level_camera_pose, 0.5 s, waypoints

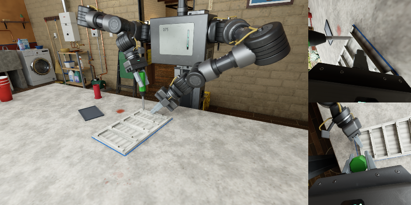R -57 225 755, 36 89 -27, -60 0 -80, 31. L -15 356 722, -69 70 18, 68 71 -18, 0. Base. Camera 388, -1 40 92, 100 3 0
R486556439536589473440500420031 L496589430431570518568571482000 B500500500

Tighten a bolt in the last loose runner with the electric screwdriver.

R486558439536589473440500420000 L496590430432571519568571482000
